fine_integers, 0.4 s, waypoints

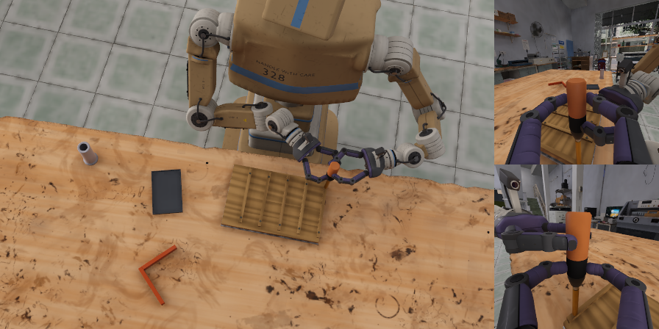R 361 160 147, 63 78 -6, 78 -63 -1, 23, tips 0 -20 130, 0 20 130. L 358 159 190, 36 -93 0, -93 -36 0, 23, tips 0 20 144, 0 -19 145. Base. Camera 995 -35 1742, -37 -4 -93, -16 99 2
36137,16011,14657,-17529,-8259,-16356,2273,0,-1983,12991,0,1951,12994,35760,15901,18960,14761,-10119,14696,2311,0,2046,14448,0,-1924,14466,0,0,0

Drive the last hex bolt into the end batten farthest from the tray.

36195,16018,14525,-17546,-8259,-16364,796,0,-217,11897,0,-652,11382,35745,15939,18791,14778,-10129,14682,859,0,-357,13349,0,1663,12472,8,7,0
